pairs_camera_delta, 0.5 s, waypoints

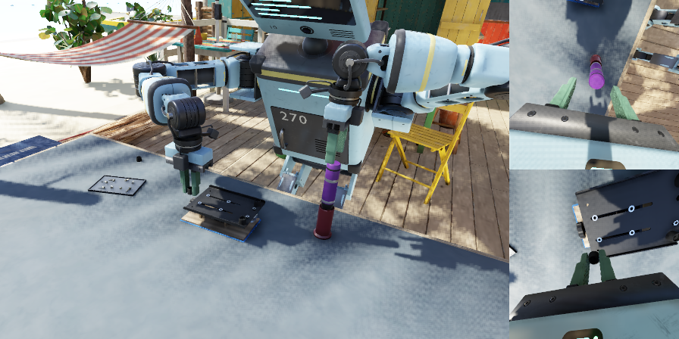R -167 51 878, -4 88 47, 91 23 -36, 19. L 186 -40 776, -4 88 47, 48 -39 79, 64. Base. Camera 566, 4 -88 -47

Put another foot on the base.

R: position x=+1 y=+24 z=+1 rotation rx=-0.4 ry=+0.0 rz=+0.0 grip=-10 | L: position x=+0 y=+0 z=+0 rotation rx=+0.0 ry=+0.1 rz=+0.1
